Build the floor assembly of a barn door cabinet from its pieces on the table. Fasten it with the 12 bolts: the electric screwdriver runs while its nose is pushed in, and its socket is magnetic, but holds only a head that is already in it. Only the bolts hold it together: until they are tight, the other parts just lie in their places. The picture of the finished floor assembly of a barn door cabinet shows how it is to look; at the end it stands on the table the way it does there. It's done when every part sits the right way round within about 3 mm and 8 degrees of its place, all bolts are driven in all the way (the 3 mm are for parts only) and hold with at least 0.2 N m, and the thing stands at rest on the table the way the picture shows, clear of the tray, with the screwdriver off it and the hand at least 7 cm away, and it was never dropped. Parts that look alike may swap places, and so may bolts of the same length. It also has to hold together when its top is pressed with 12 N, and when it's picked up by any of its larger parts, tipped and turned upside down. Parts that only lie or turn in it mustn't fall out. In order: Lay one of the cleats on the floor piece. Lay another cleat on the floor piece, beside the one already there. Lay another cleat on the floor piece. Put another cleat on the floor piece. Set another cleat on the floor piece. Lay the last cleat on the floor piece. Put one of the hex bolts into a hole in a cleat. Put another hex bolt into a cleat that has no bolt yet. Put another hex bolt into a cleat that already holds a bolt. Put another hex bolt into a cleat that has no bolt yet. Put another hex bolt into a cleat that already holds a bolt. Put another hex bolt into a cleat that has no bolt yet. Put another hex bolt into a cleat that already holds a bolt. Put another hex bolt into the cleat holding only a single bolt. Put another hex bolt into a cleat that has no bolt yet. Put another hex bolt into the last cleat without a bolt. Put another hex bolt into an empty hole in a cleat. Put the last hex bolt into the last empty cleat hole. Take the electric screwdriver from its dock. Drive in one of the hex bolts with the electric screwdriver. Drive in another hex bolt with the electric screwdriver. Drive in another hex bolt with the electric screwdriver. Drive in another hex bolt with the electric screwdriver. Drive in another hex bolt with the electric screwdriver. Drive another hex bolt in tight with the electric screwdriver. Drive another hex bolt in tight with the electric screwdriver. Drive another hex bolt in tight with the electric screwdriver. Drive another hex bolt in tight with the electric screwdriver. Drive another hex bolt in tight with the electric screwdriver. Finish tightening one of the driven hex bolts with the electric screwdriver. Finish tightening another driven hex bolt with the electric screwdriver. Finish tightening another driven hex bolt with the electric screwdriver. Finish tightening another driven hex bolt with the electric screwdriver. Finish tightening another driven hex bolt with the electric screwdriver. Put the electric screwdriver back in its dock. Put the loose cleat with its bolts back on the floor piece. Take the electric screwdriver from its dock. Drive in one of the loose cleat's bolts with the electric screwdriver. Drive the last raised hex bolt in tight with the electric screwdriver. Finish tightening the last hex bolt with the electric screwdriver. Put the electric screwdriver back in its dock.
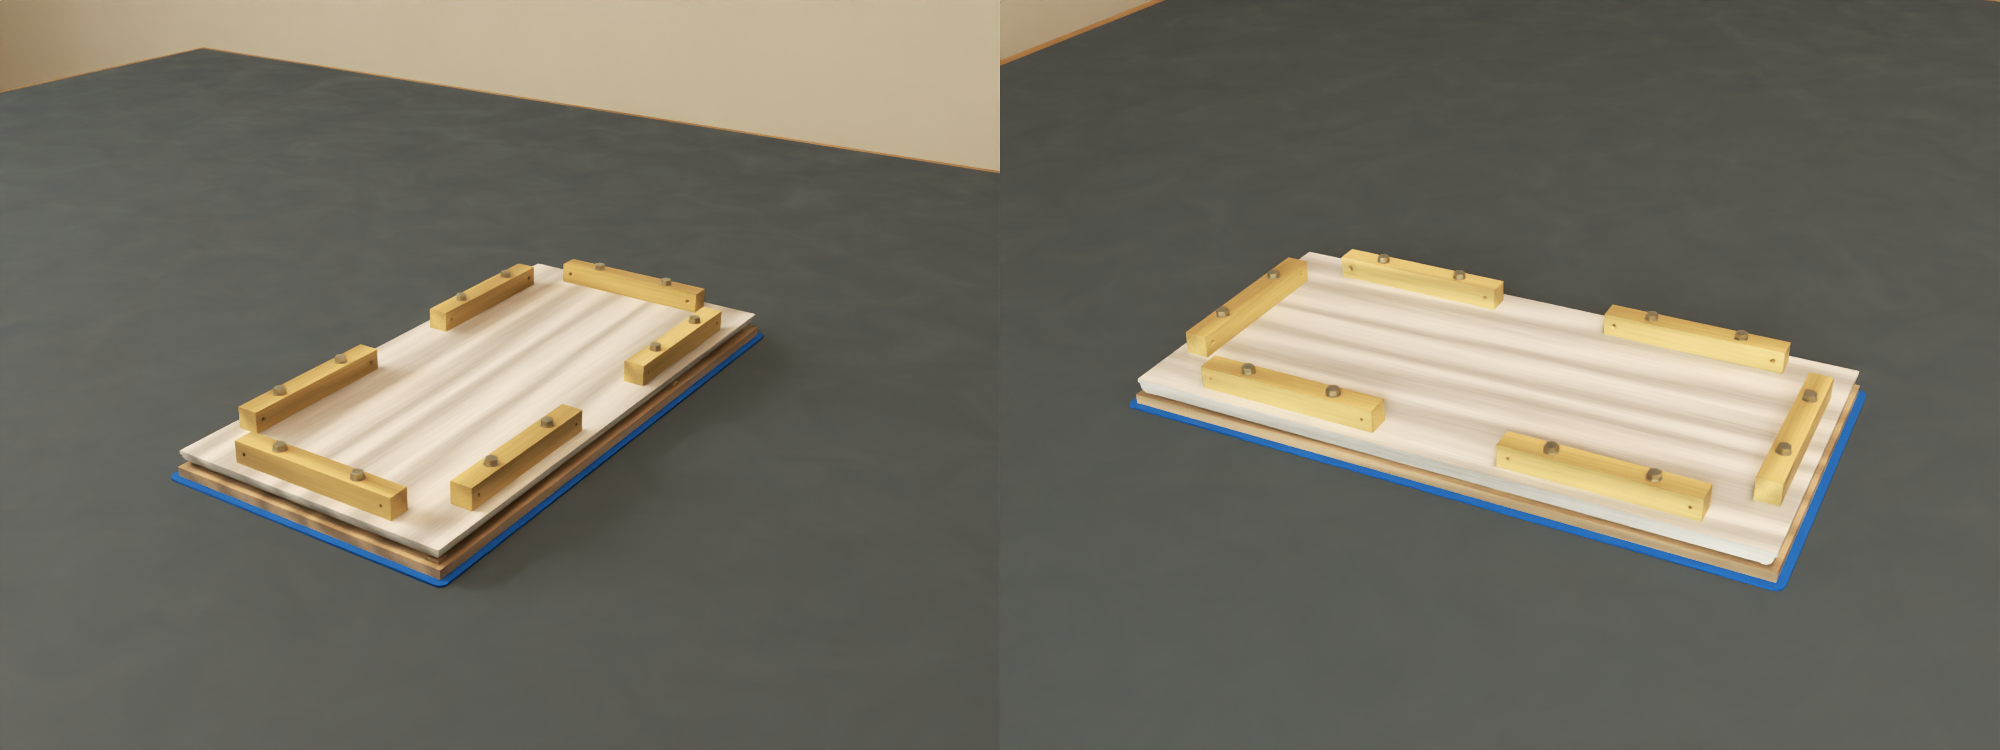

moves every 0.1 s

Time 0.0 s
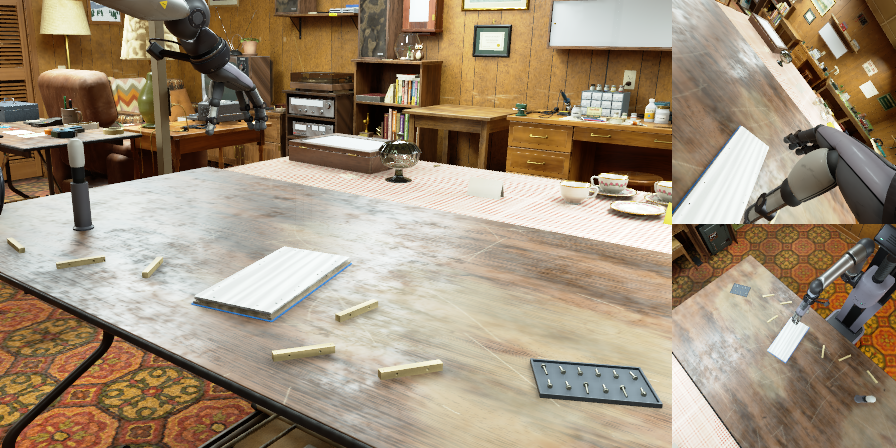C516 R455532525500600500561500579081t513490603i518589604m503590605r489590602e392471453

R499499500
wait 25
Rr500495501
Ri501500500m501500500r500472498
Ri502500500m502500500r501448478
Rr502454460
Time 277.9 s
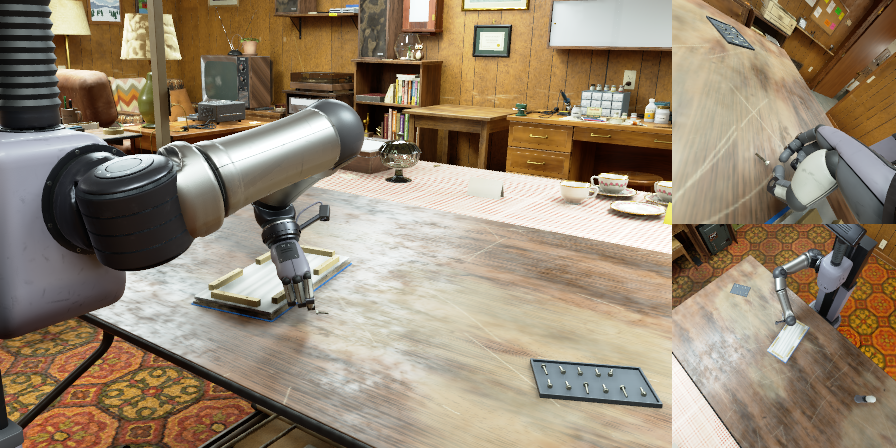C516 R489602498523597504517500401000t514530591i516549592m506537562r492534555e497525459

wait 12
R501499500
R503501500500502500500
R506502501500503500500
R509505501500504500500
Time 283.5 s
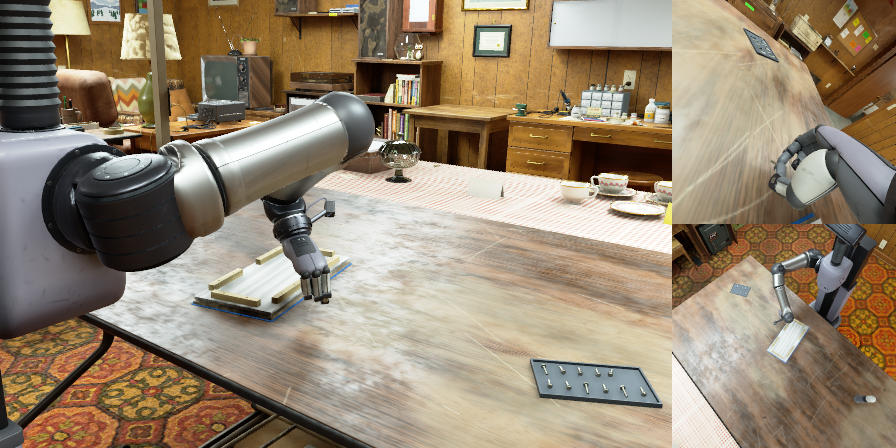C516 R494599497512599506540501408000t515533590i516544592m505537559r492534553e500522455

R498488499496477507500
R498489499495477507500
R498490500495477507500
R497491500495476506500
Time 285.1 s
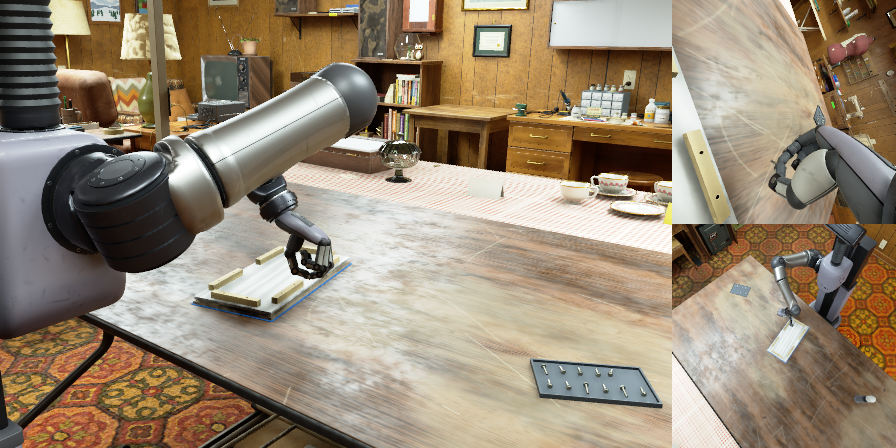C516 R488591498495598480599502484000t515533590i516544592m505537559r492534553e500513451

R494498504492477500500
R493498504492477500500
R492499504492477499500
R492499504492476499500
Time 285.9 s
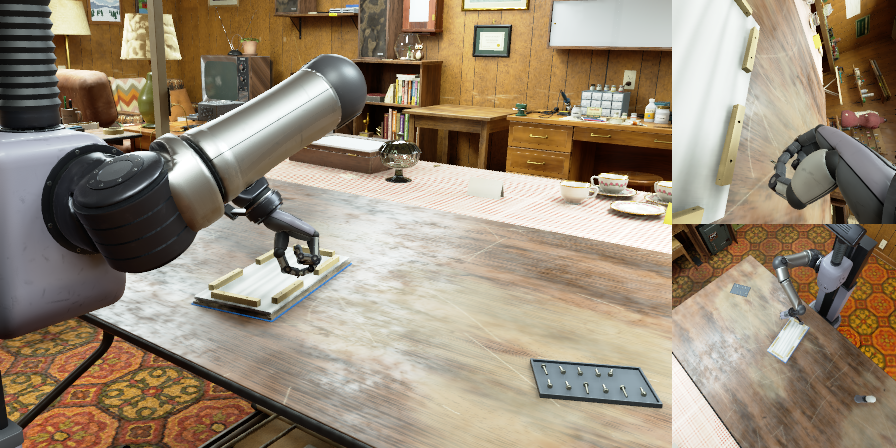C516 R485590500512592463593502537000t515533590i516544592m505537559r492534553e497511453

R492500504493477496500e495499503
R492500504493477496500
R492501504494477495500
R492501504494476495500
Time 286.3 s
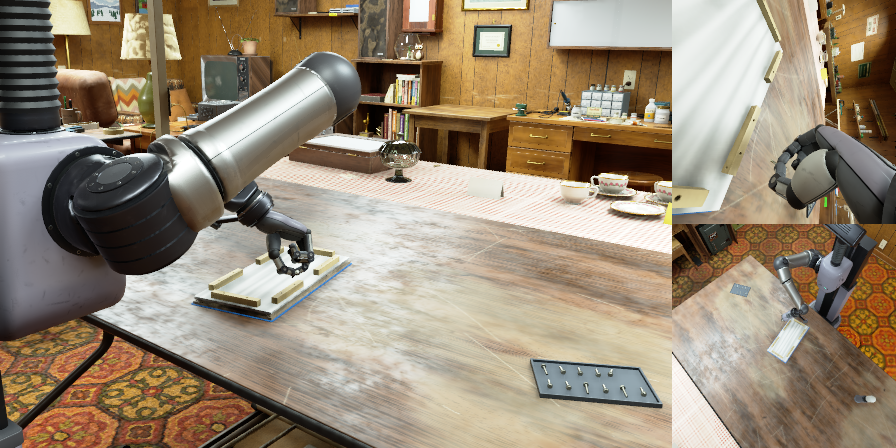C516 R483590501526588461581502559000t515533590i516544592m505537559r492534553e495510454

R492502503494476494500
R493502503494476494500
R493502504494476494500
R493502504495476494500
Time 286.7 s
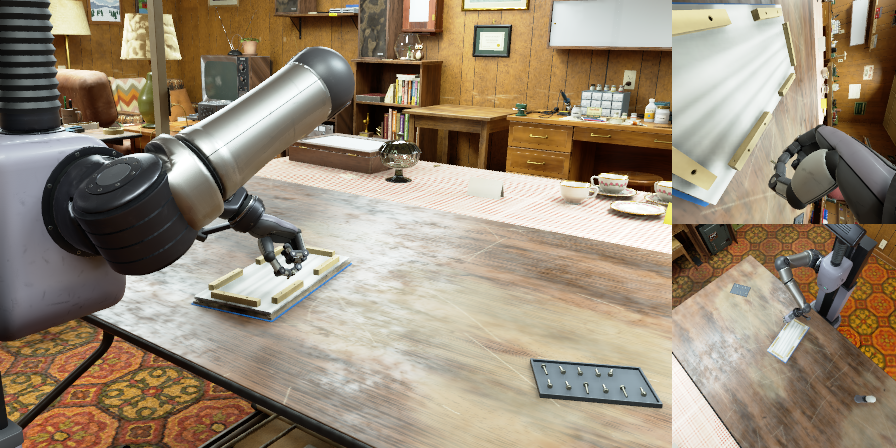C516 R482591502541584464563502578000t515533590i516544592m505537559r492534553e493509455

R493503504495477493500
R494503502496477493500
R494504502496477492500
R494504502497476492500
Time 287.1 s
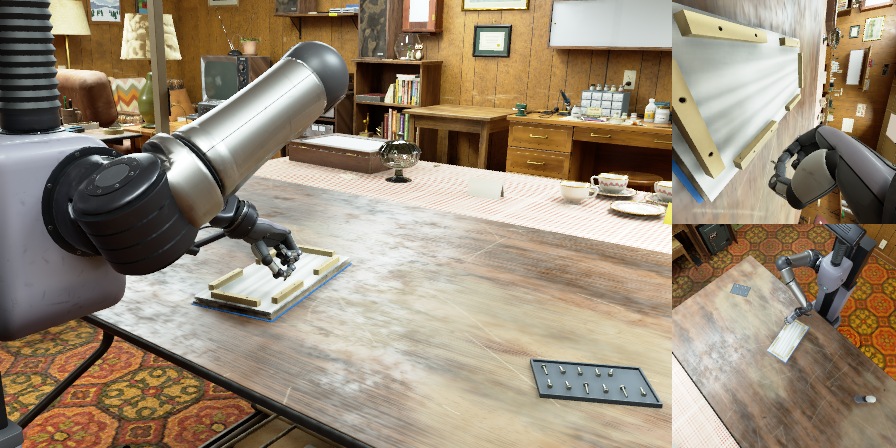C516 R480591503555579472542503591000t515533590i516544592m505537559r492534553e491507456

R495504502497476492500e498497500
R495504502498476492500
R496504501499477493500
R496504500499478493500
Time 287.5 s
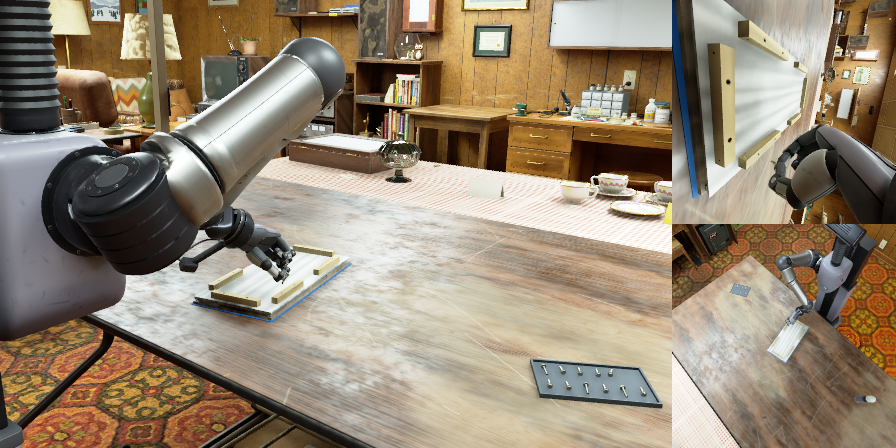C516 R480593504567573486517503598000t515533590i516544592m505537559r492534553e490506456

R497503500499482494500
R497502500500486495500
hold
hold
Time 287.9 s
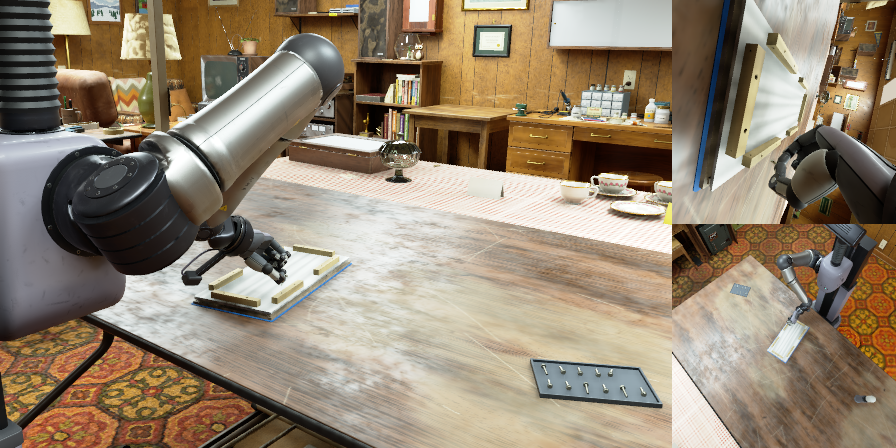C516 R479593505573568498500502600000t515533590i516544592m505537559r492534553e490505455

hold
hold
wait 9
Rt499502499
hold
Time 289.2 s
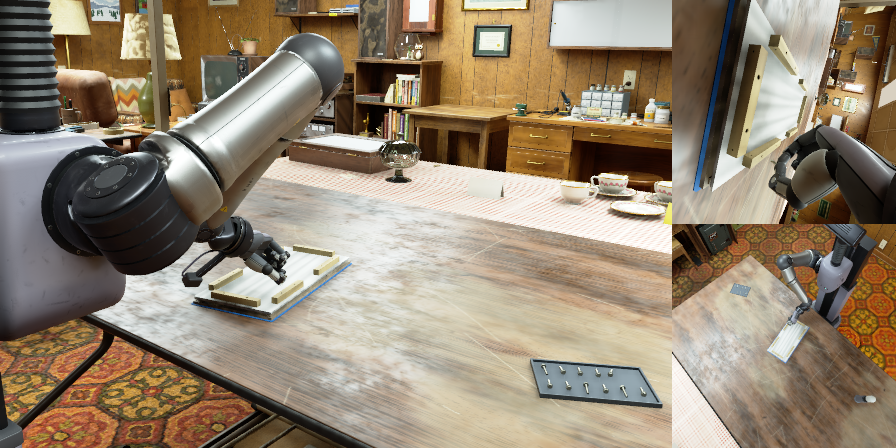C516 R479594505573568499499502600000t514534590i516544592m505537559r492534553e490505455

hold
Rt500501499
hold
hold
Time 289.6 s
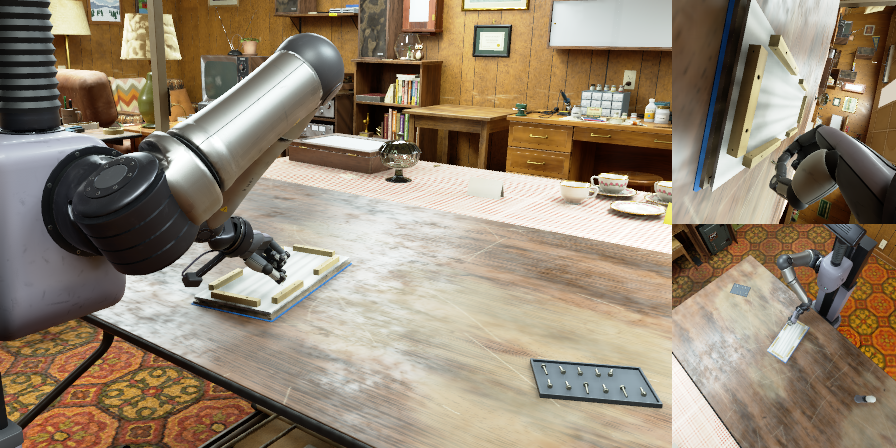C516 R479594505573568499499502600000t514534590i516545592m505537559r492534553e490505455

hold
hold
hold
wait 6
Rt501501500
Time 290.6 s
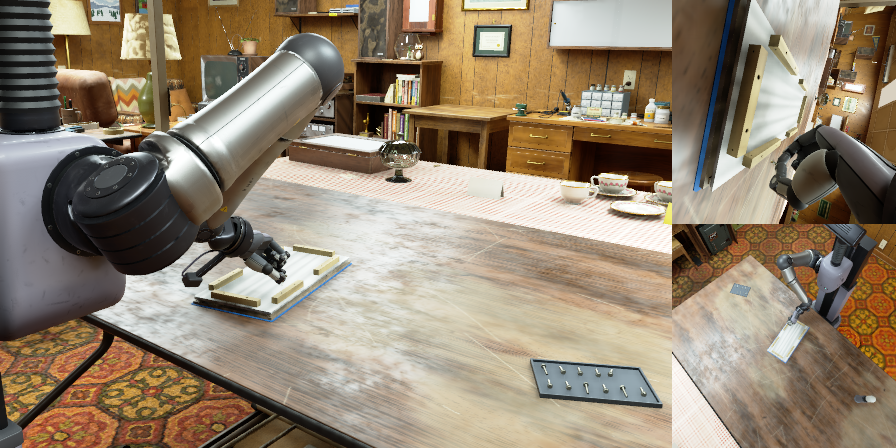C516 R479594505573568499499502600000t514534590i516545592m505537559r492534553e490505455

hold
hold
R499500500501500496500
R499501500504501491500
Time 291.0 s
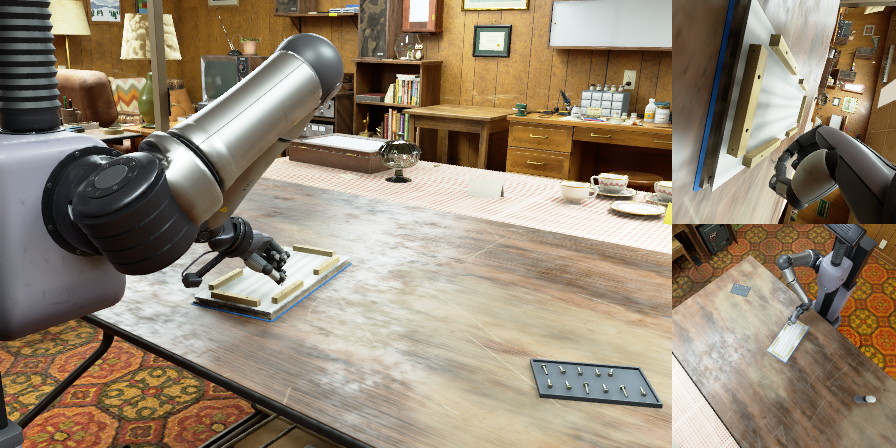C516 R479594505573568499499502600000t514534590i516545592m505537559r492534553e490505456

R497503500506501485500
R496503500507502481500
R495503500506502480500e472518529
R495503500505501480500
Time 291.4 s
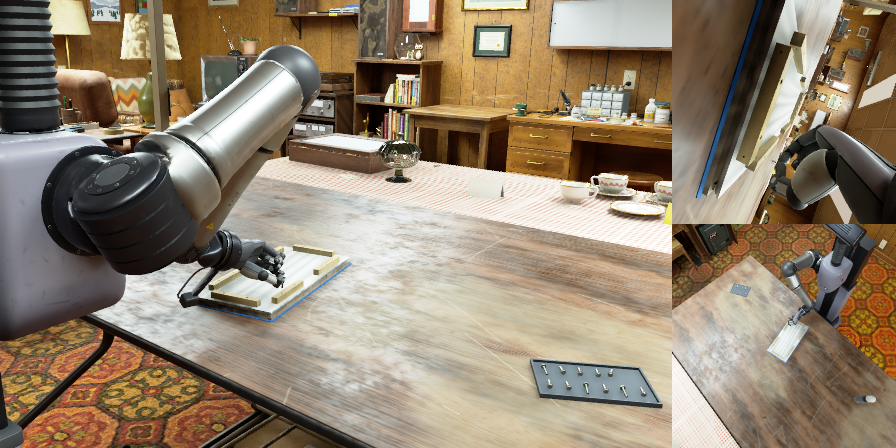C516 R479594505584554501501496600000t514534590i516545592m505537559r492534553e483509463

R496502499504501484500
hold
hold
R499500500500500498500
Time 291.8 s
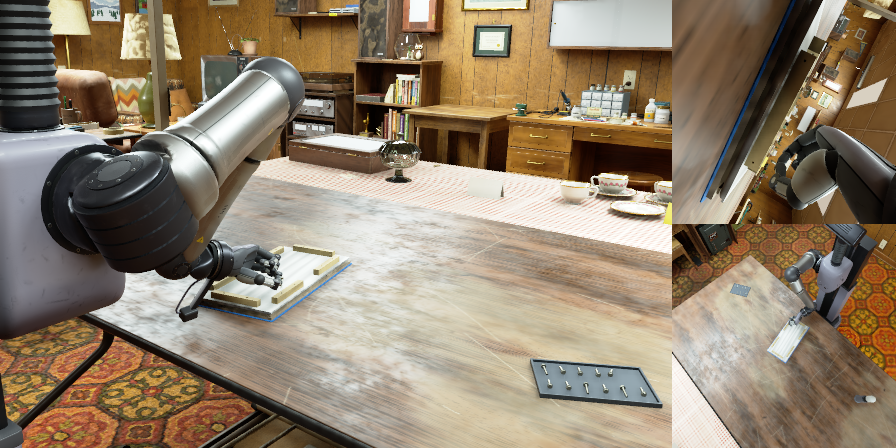C516 R478594505591542502501493600000t515534590i516544592m505537559r492534553e477513468

R500500500500500499500
hold
hold
hold
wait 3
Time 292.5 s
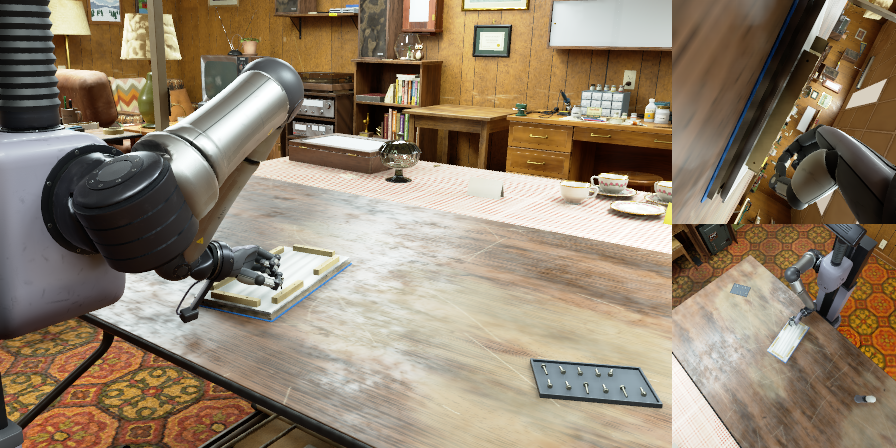C516 R478594505591541502501493600000t515534590i516544592m505537559r492534553e477513469

hold
hold
hold
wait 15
Ri501498499
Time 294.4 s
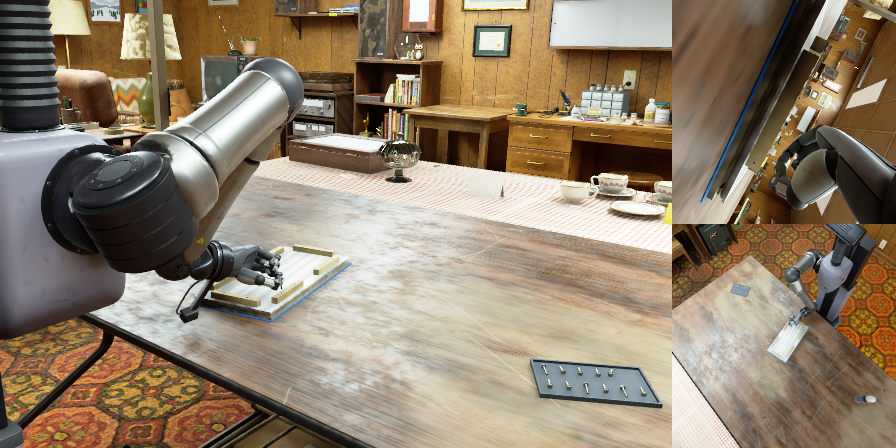C516 R478594505591541502501493600000t515534590i516544592m505537559r492534553e477513468

hold
Ri500498499
hold
R500500500
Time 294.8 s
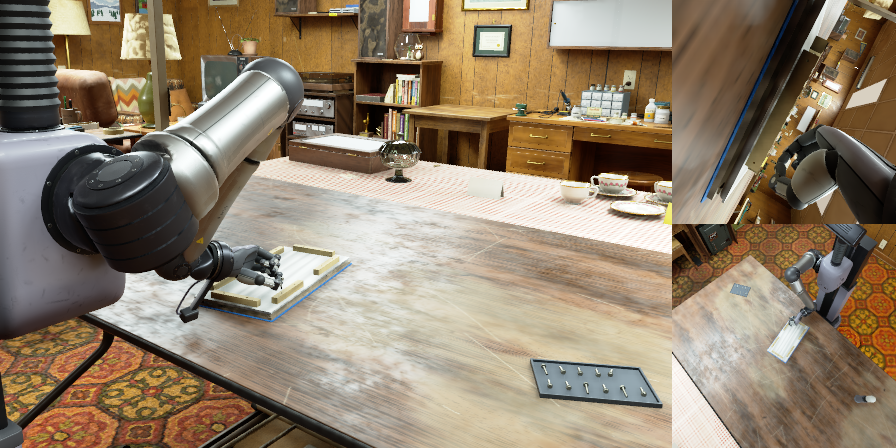C516 R478594505591541502501493600000t515534590i516544592m505537559r492534553e477513468

R500501499
R501502499
R501503500
R500504500
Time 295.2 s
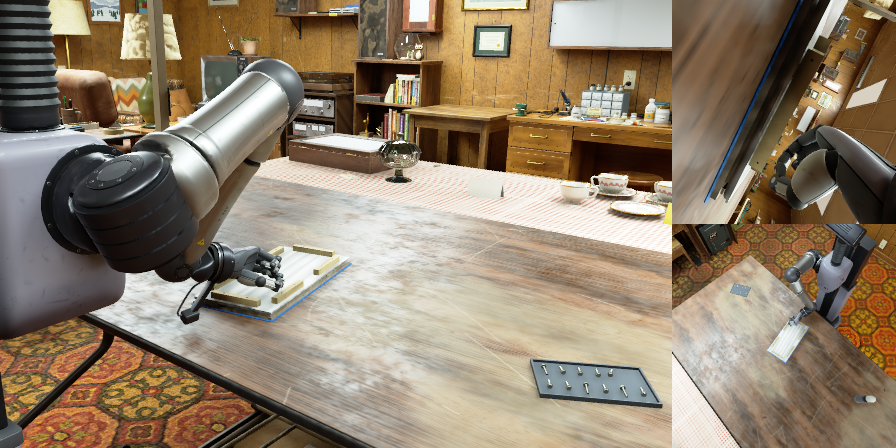C516 R479595505591541502501493600000t515534591i516544592m505537559r492534553e477513469

R500505500
R499505499
R499504499
hold
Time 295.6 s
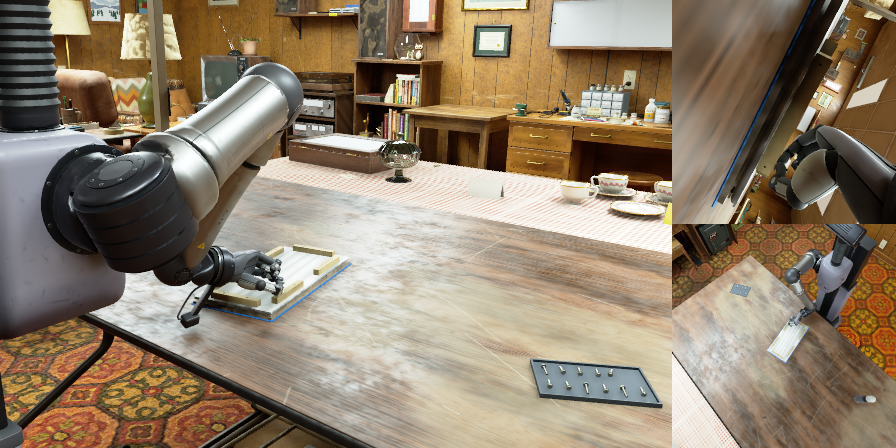C516 R479597505591541502501493600000t515533591i516544592m505537559r492534553e477514469

hold
hold
R500500500
hold
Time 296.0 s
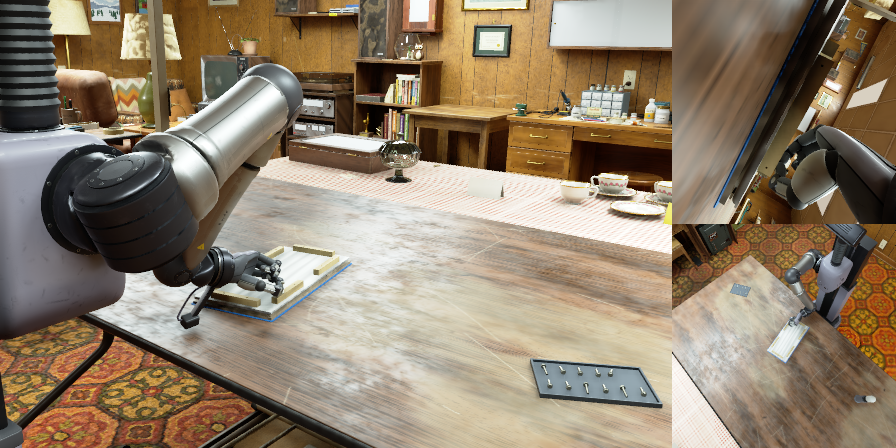C516 R479597505591541502501493600000t515533591i516544592m505537559r492534553e477515469

hold
hold
hold
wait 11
Ri500499499
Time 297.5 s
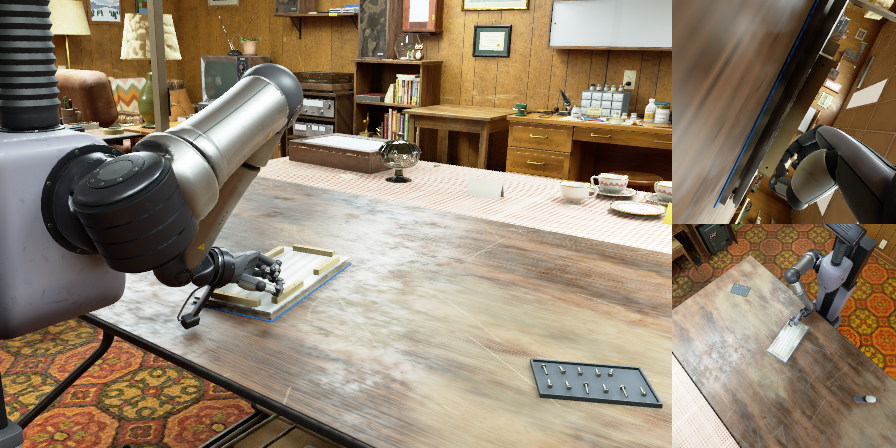C516 R479597505591541502501493600000t515533591i516544592m505537559r492534553e477515469

hold
hold
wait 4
R500498499
R500495499500501501500
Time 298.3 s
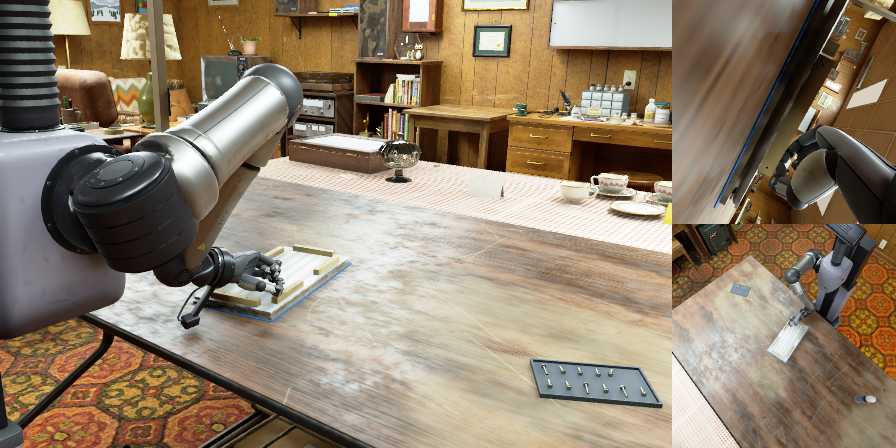C516 R479597505591541502501493600000t515533591i516544592m505537559r492534553e477515469

R499493500499503503500
R499491501498506506500
R500491501497509510500
R501491502496511514500
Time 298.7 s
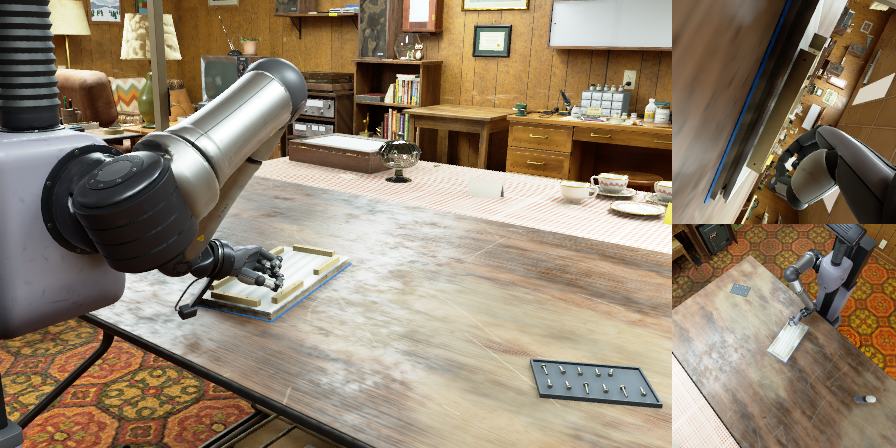C516 R479595504589546497506495600000t515533591i516544592m505537559r492534553e479512468

R503490501496510518500
R504490500498508520500
R506489498500505522500
R508489497502503523500e537490464
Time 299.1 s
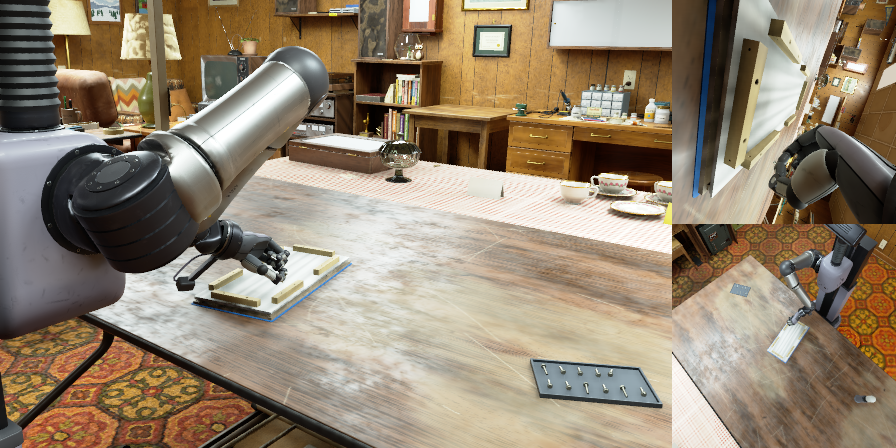C516 R479593504577562487516500599000t515533591i516544592m505537559r492534553e487508461

R511491496503501524500
R514493494504500524500
R517495493504500524500
R519497491504500524500
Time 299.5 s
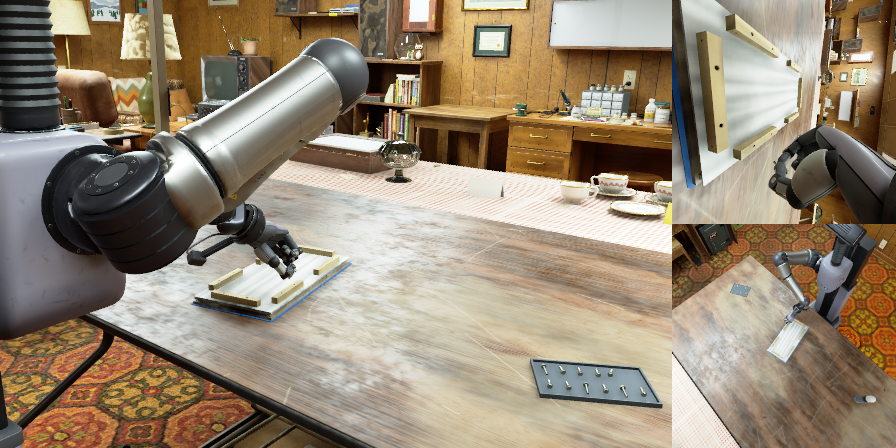C516 R483591503558581489517501599000t515533591i516544592m505537559r492534553e499506447

R520498491504500524500
R521499490504500524500t500502499
R521500490504500524500e530514442
R520501491505500524500
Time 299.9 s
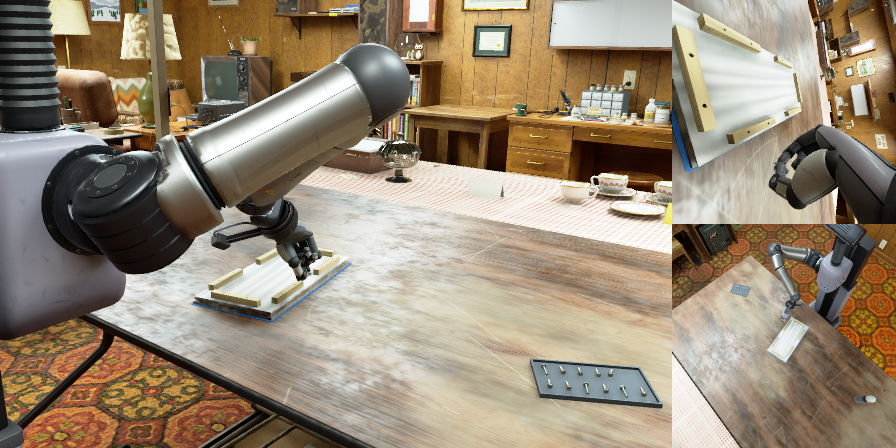C516 R489591500536593493517501599000t515534590i516544592m505537559r492534553e509508430

R518504492505500525500
R515509494505500525500
R512514496504500524500
R509520497504500524500
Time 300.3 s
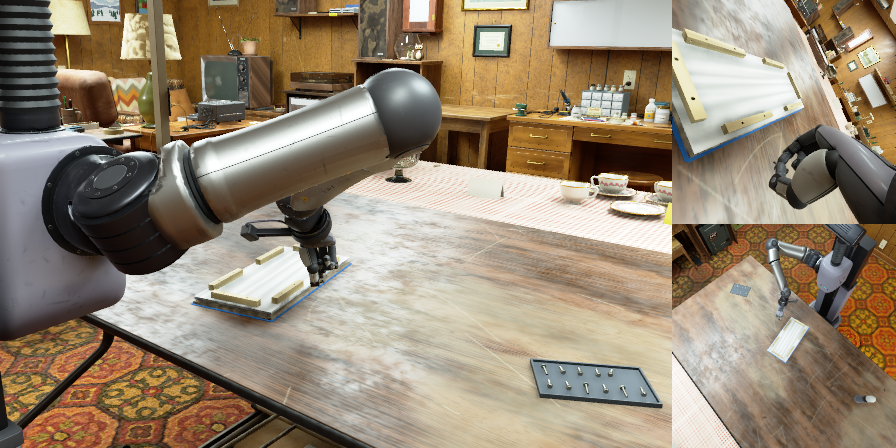C516 R493594498510600498517500599000t514534590i516544592m505537559r492534553e515514416

R507522497504500524500
R505523498504500523500
R504521499504501520500i500499500
R503519499503501515500
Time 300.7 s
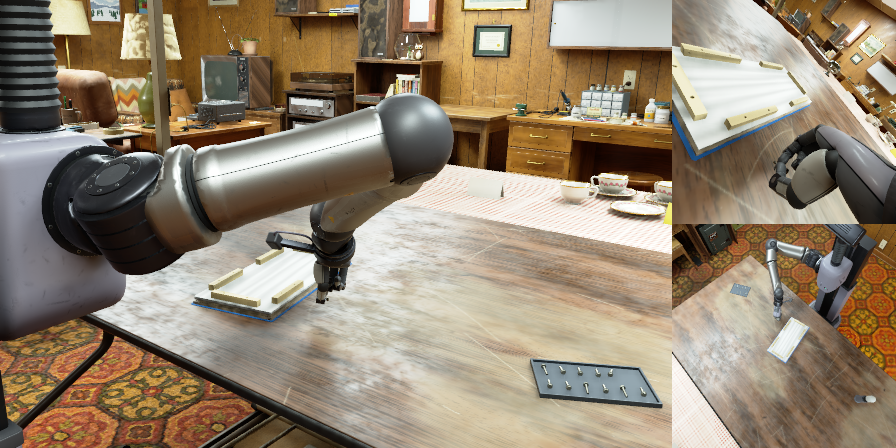C516 R494601497485599502517500599000t514534590i516544592m505537559r492534553e517520411

R502516500502501509500
R501512500501500505500
R500508500
R499505500
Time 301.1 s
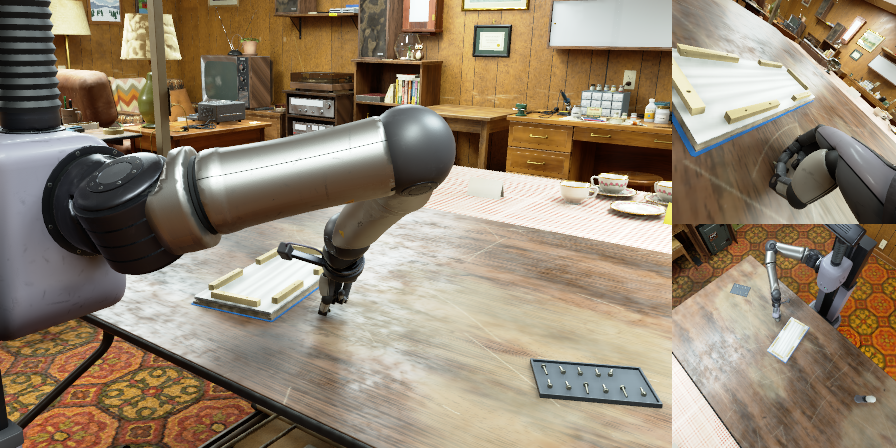C516 R495605497476597504517500599000t514534590i516544592m505537559r492534553e517522412

R499503500
hold
hold
hold
hold
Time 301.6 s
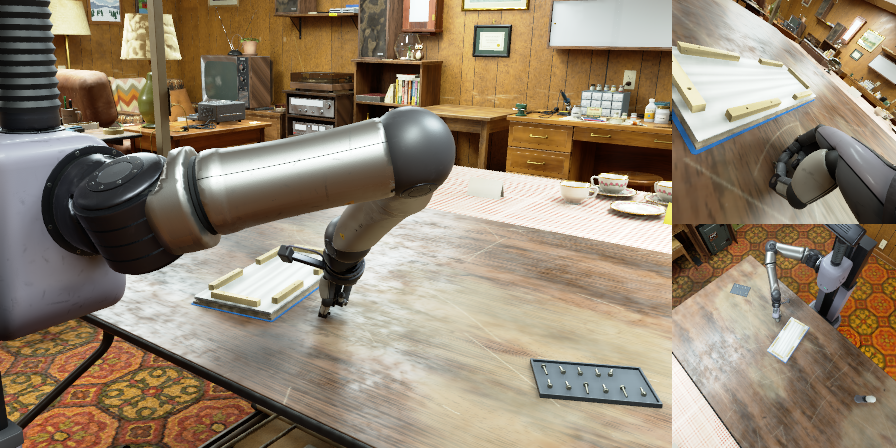C516 R494606497476597504517500599000t514534590i516544592m505537559r492534553e517523412

hold
Rt500501500
Rt500499500i500499500
Rt500498500i500502500
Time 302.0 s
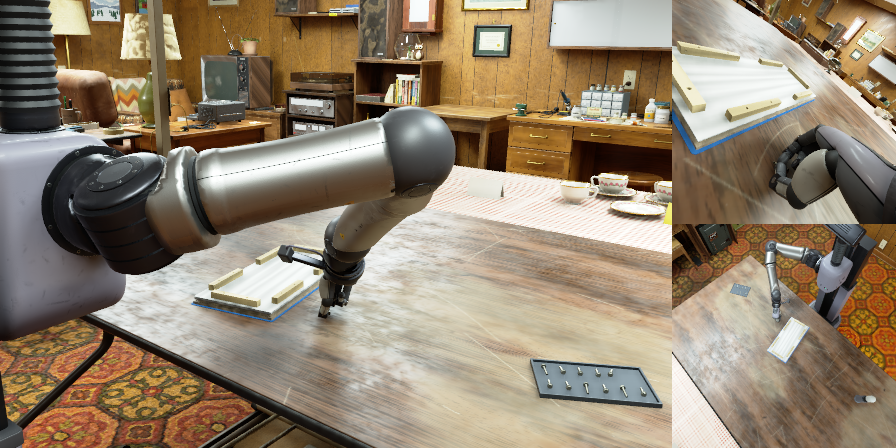C516 R495606497476597504517500599000t514533590i516544592m505537559r492534553e517523412

Rt500497500i500503500
Rt500497500i499504500
Ri499503500m500500501r500500501
Rm500500502r500500502
Ri500501500
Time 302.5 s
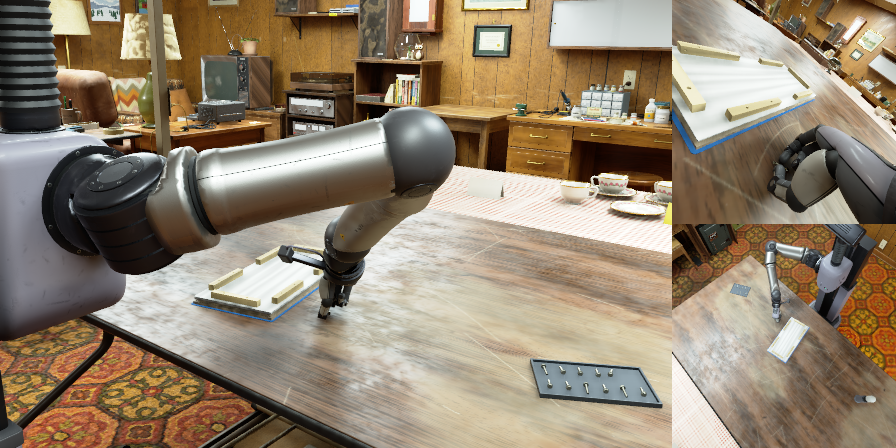C516 R495606497476597504517500599000t514530590i515548592m505537561r492534554e517523412

Rm500500502r500500502
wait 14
R500500500
hold
R500501500
R500501500
Rt500504500i500496500
Ri500495500
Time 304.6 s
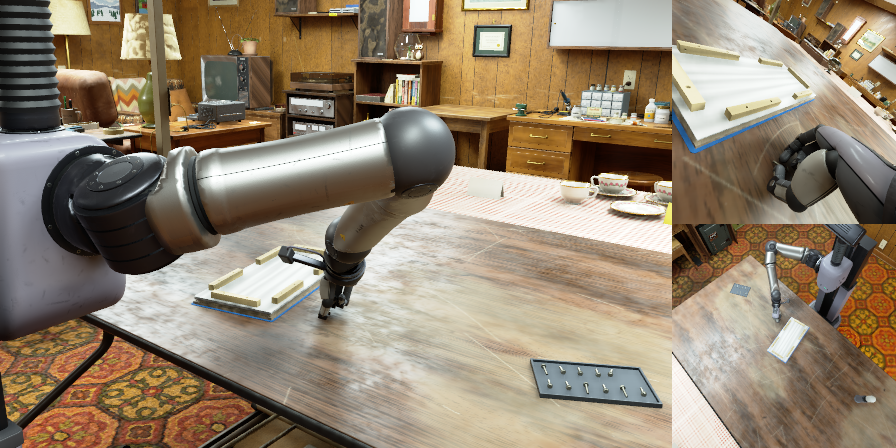C516 R495606497476597504517500599000t514531590i515548592m505536562r492534555e518523412

Rt500504500i501495500
R500500500t500504500i501496499
Rt500500499i500499499
Ri500499499m500500499r500500499
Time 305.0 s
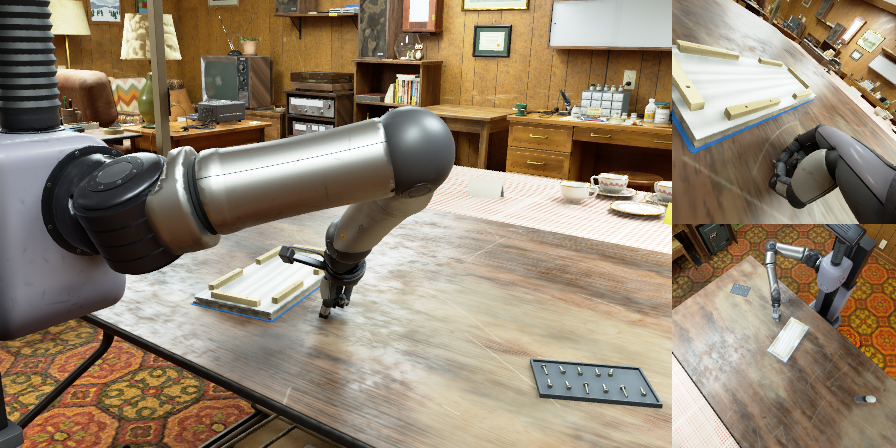C516 R495606497476597504517500599000t515534591i516545592m505536562r492534555e517523412

Rm500500498r500500498
Rt500501500
Rm500500498r500500498
hold
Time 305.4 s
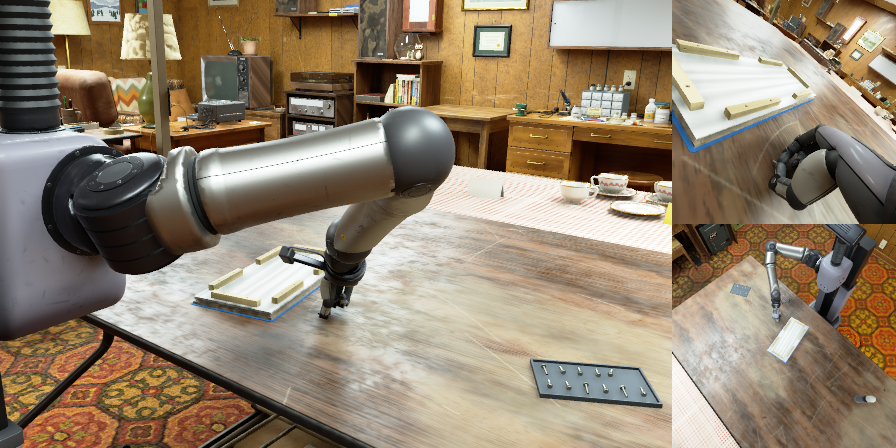C516 R495606497476597504517500599000t515533590i516544591m505537560r492534553e517523412

hold
hold
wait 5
R499497501e501502497
R499492501500500498500
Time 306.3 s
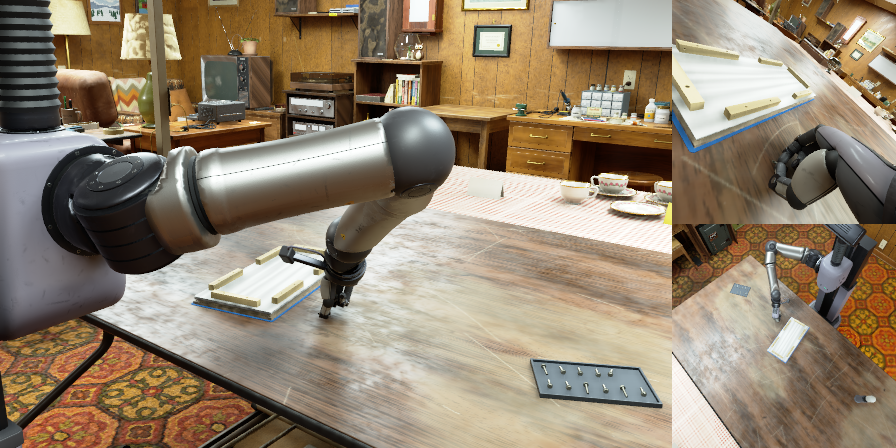C516 R495606497476597504517500599000t515533590i516544591m505537559r492534553e517523412

R498484501499499494500
R495477502498497489500
R492472503497496483500
R489471504496496479500
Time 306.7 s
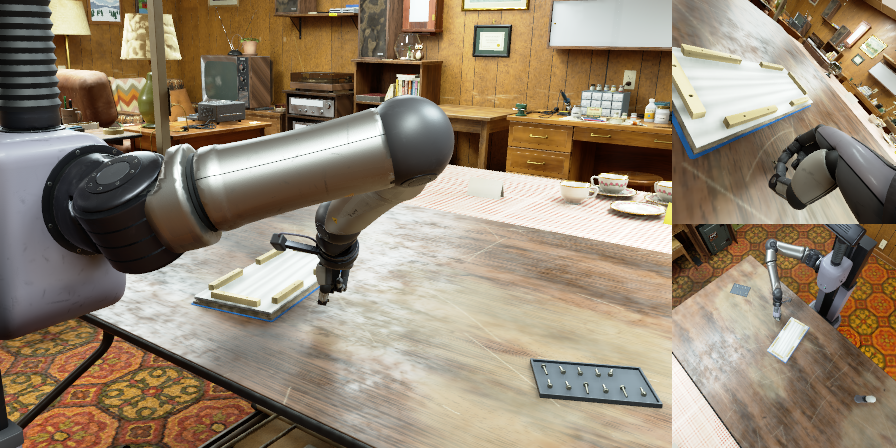C516 R494600498488599501514500599000t515533590i516544592m505537559r492534553e517520412

R486472506496495476500
R483476507496495475500
R480481508497495475500
R479485509497495475500
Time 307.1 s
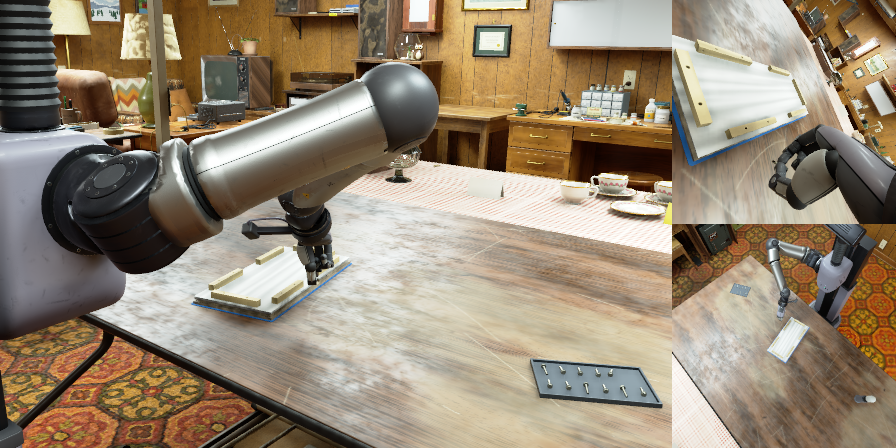C516 R490592500514599497509502600000t515534590i516544592m505537559r492534553e514512418

R478490509498496475500
R477493509498496475500
R477497509498495475500e477489547
R478501508498495474500
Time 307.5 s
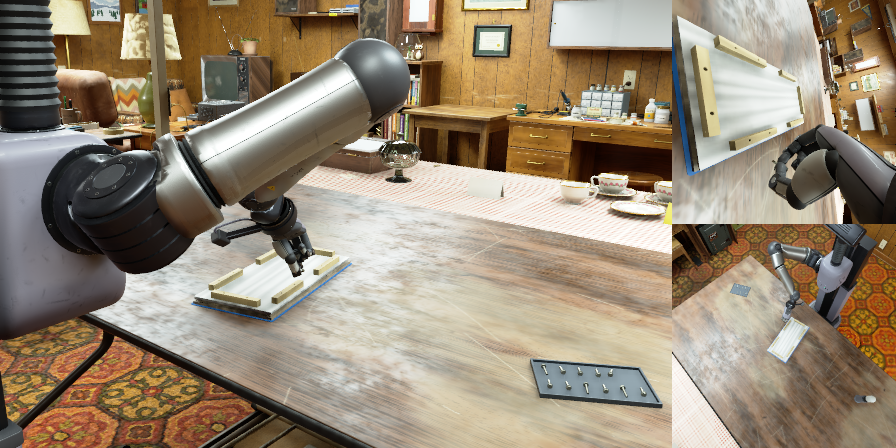C516 R485590502537593496506502600000t515534590i516544592m505537559r492534553e508506431

R480504507498495474500
R482507506499495475500
R484509505500496476500
R488509503500496478500
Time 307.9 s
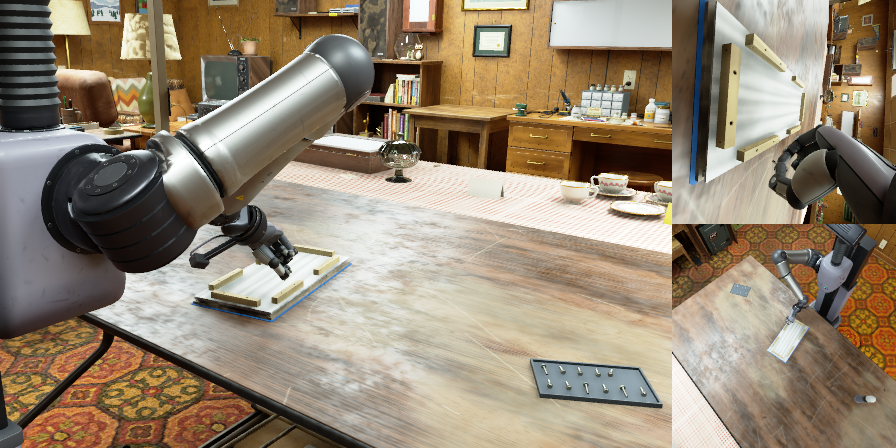C516 R480592504563577497501503600000t515534590i516544592m505537559r492534553e499505447

R491508502501497483500t501501499
R495505502501498488500
R497503501
R498501500500499497500i500499500
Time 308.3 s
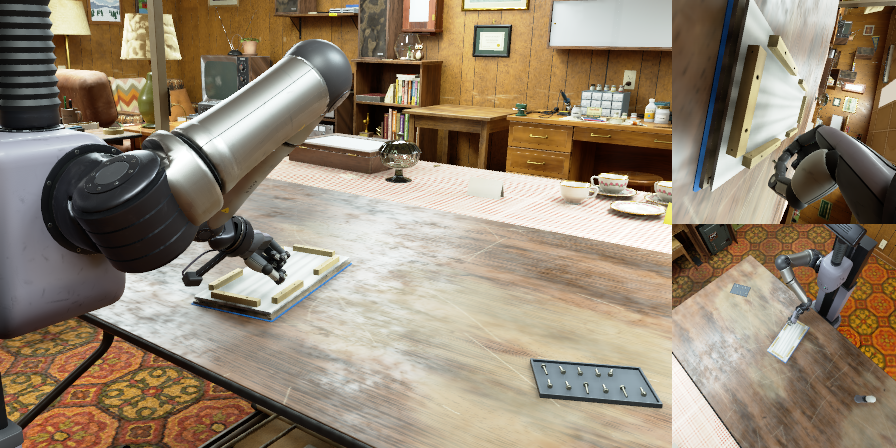C516 R479594505573569499499502600000t515534590i516544591m505537559r492534553e493507455

hold
hold
hold
hold
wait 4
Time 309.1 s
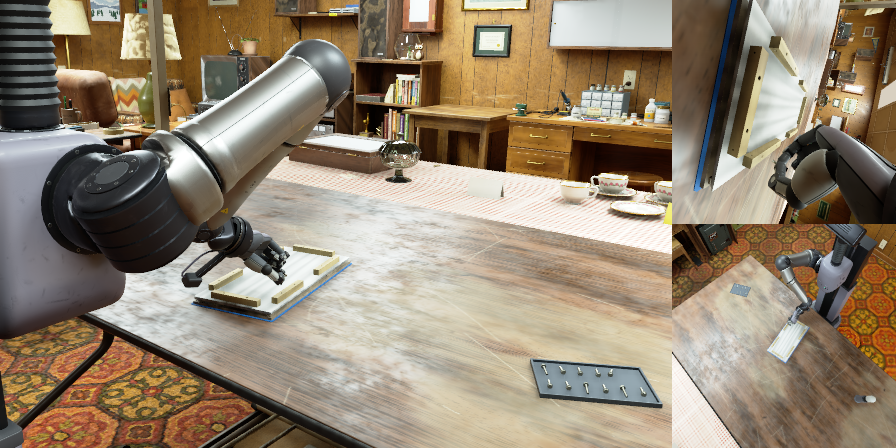C516 R479594505573568499499502600000t515533590i516544592m506537559r492534553e492507455

Rt499501500
hold
hold
Rt500501499
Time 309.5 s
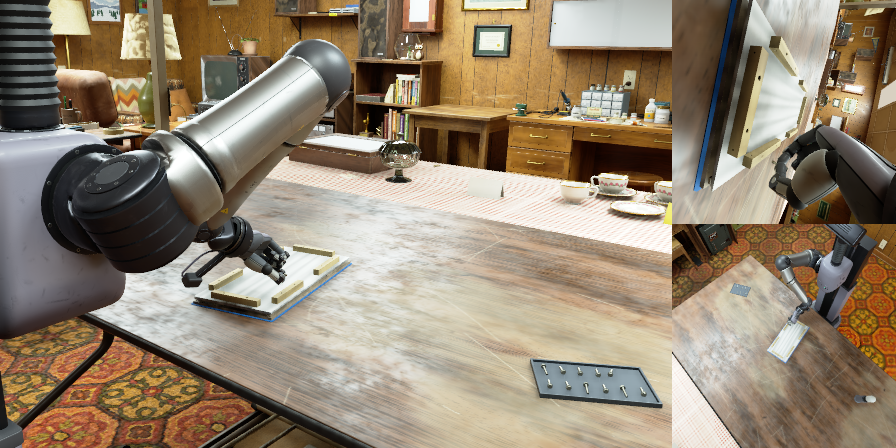C516 R479594505573568499499502600000t514534590i516544592m506537559r492534553e492507455

hold
hold
hold
hold
hold
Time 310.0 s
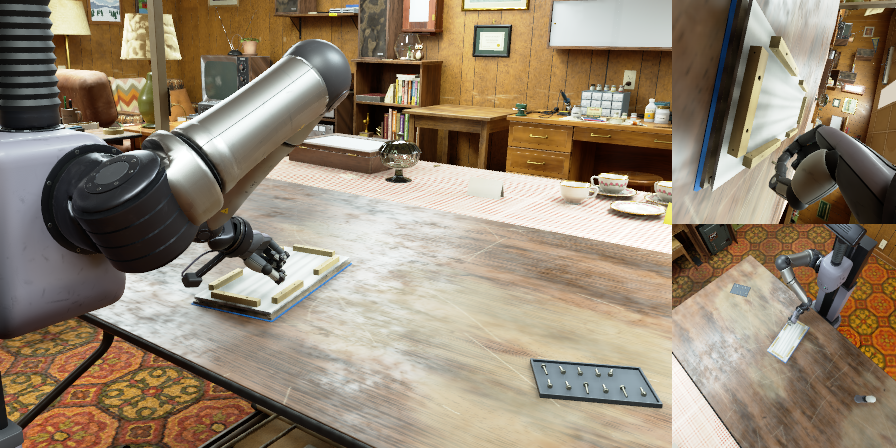C516 R479594505573568499499502600000t514534590i516544592m506537559r492534553e492507455

hold
hold
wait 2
Rt501501500
hold
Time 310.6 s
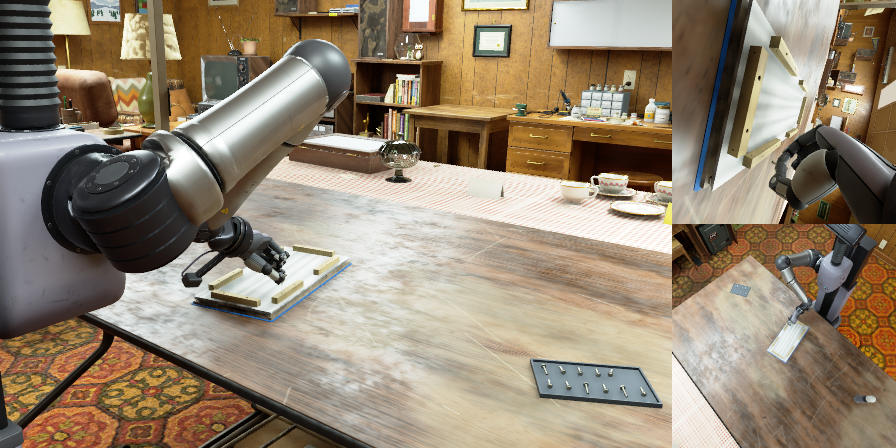C516 R479594505573568499499502600000t514534590i516544592m506537559r492534553e492507455

hold
Ri500498499
hold
hold
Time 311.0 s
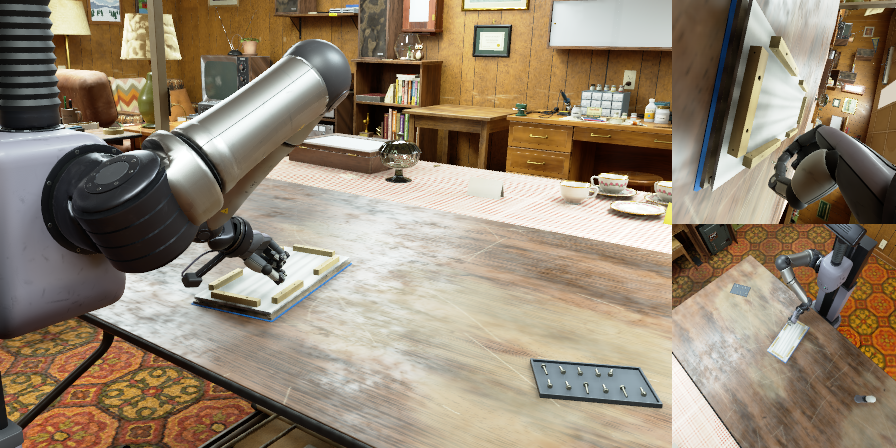C516 R479594505573568499499502600000t515533590i516544592m506537559r492534553e492507455

hold
hold
hold
R500500500500500499500
R499501500501501494500
